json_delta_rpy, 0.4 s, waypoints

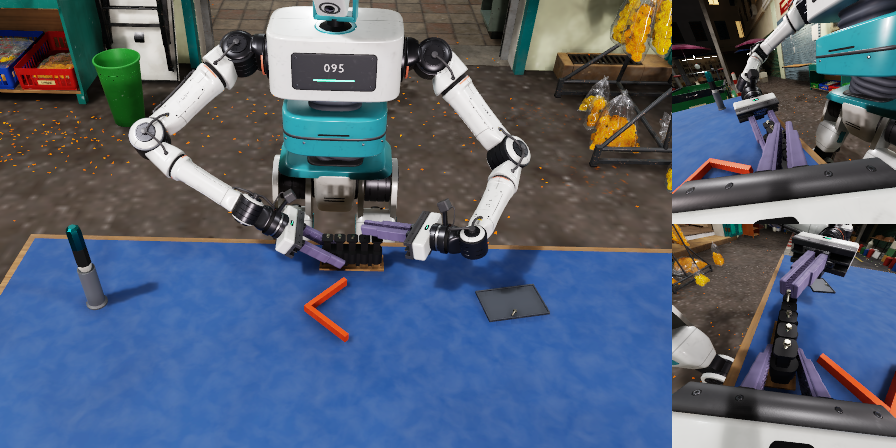R 374 25 27, -2 84 -55, 100 2 0, 41. L 368 94 117, -39 -90 -20, -92 40 0, 8. Base. Camera 1529 54 1082, -77 -2 -64, -4 100 1

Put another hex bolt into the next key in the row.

{"right": {"position": {"x": -0.6, "y": 0.3, "z": 0.0}, "rotation": {"roll": 0.0, "pitch": 0.1, "yaw": -0.4}, "grip": 0.01}, "left": {"position": {"x": 4.1, "y": -0.2, "z": -4.5}, "grip": 0.03}}
